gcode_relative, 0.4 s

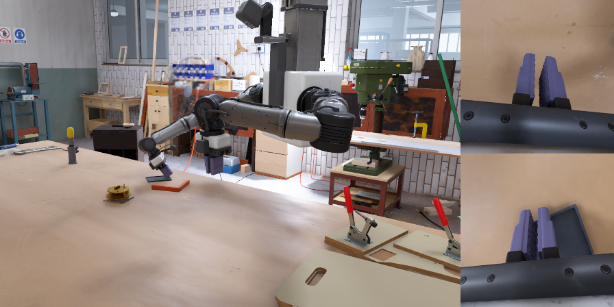R 407 -502 24, -53 18 -83, 32 95 0, 7. L 489 330 262, -8 -3 -100, -34 94 0, 10. Base. Camera 894 1362 557, -39 -89 -22, -92 40 1

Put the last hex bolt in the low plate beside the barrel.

T1 G91 G1 X2.1 Y0.8 Z3.0 A0.0 B0.0 C0.0 S0.5
